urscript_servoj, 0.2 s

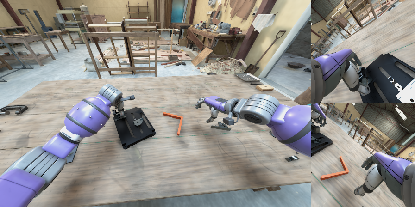R joints 54 74 -33 122 46 -45 36, 520 -274 144, 26 5 -97, 93 25 26, 70, tips 15 4 125, 24 89 125, 6 89 126, -10 40 66. L joints 76 23 -42 85 18 -83 48, 645 155 74, 1 0 -100, -97 -23 -1, 28, tips 16 -17 107, 16 -77 107, 7 -43 74, -10 -40 66. Torso joints 388. Base. Head -5 41. Camera 184 -7 516, 75 -7 -65, -9 -100 0
servoj([0.9443, 1.2944, -0.5824, 2.1263, 0.8056, -0.7858, 0.6207]) # right
rq_move(70) # right
set_thumb([0.015, 0.004, 0.125]) # right
set_index([0.024, 0.089, 0.125]) # right
set_middle([0.006, 0.089, 0.126]) # right
set_ring([-0.010, 0.040, 0.066]) # right
servoj([1.3275, 0.4042, -0.7360, 1.4773, 0.3101, -1.4413, 0.8404]) # left
rq_move(179) # left
set_thumb([0.016, -0.017, 0.107]) # left
set_index([0.016, -0.077, 0.107]) # left
set_middle([0.007, -0.043, 0.074]) # left
set_ring([-0.010, -0.040, 0.066]) # left
set_torso([0.388])
set_base([0.000, 0.000, 0.0000])
set_head([-0.0860, 0.7114])

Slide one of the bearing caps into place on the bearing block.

rq_move(69) # right
set_index([0.023, 0.090, 0.125]) # right
set_ring([-0.010, 0.041, 0.065]) # right
servoj([1.3210, 0.4022, -0.7342, 1.4720, 0.3104, -1.4308, 0.8426]) # left
rq_move(180) # left
set_index([0.016, -0.076, 0.107]) # left
set_middle([0.007, -0.044, 0.073]) # left
set_ring([-0.010, -0.041, 0.065]) # left
